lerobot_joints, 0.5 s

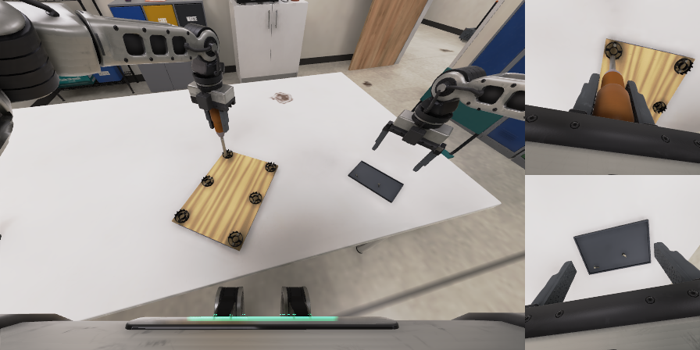R joints 94 61 -107 81 -85 77 65, 483 -401 100, 0 0 -100, -72 -69 0, 110. L joints 101 17 -115 60 -69 78 15, 566 133 147, -1 1 -100, -39 -92 0, 37. Torso joints 372. Base. Head 0 52. Camera 115 0 478, 62 0 -79, 0 -100 0
{"right_j1.pos": 94.3, "right_j2.pos": 61.0, "right_j3.pos": -107.3, "right_j4.pos": 80.7, "right_j5.pos": -85.5, "right_j6.pos": 77.2, "right_j7.pos": 64.8, "right_grip.pos": 100, "left_j1.pos": 101.4, "left_j2.pos": 17.1, "left_j3.pos": -115.4, "left_j4.pos": 60.5, "left_j5.pos": -69.1, "left_j6.pos": 77.7, "left_j7.pos": 15.4, "left_grip.pos": 33, "t1.pos": 372.2, "forward.pos": 0.0, "left.pos": 0.0, "turn_left.pos": 0.0, "pan.pos": -0.1, "tilt.pos": 52.0}

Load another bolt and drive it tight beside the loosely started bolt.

{"right_j1.pos": 92.5, "right_j2.pos": 65.5, "right_j3.pos": -108.1, "right_j4.pos": 90.8, "right_j5.pos": -89.7, "right_j6.pos": 73.9, "right_j7.pos": 54.8, "right_grip.pos": 64, "left_j1.pos": 101.4, "left_j2.pos": 17.2, "left_j3.pos": -115.4, "left_j4.pos": 60.8, "left_j5.pos": -69.2, "left_j6.pos": 77.5, "left_j7.pos": 15.6, "left_grip.pos": 24, "t1.pos": 372.3, "forward.pos": 0.0, "left.pos": 0.0, "turn_left.pos": 0.0, "pan.pos": 0.0, "tilt.pos": 51.9}
